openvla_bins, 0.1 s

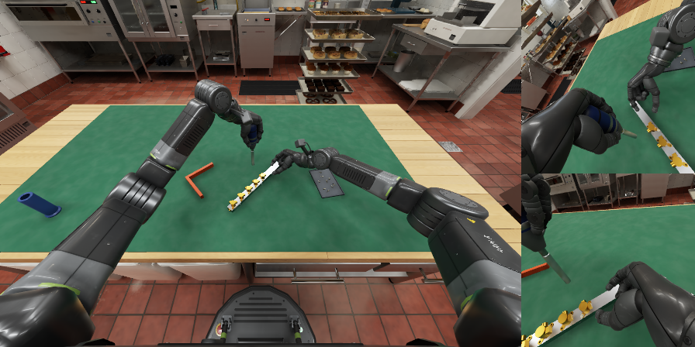R 56 -24 728, -71 55 45, -10 -70 70, 23, tips 15 20 125, 15 74 126, 7 43 74, -10 40 66, -21 39 60. L -30 -118 624, 2 64 77, -71 55 -44, 20, tips 18 -28 125, 24 -62 126, 5 -62 126, -10 -43 56, -21 -41 51. Base. Head 0 46. Camera 591, 0 -65 -76

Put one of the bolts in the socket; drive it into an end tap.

128 128 128 128 128 128 63 128 128 128 128 128 128 128 128 128 128 128 128 128 128 128 127 132 134 128 128 128 13 128 128 128 128 128 128 128 128 128 128 128 128 128 128 128 128 128 128 128 128
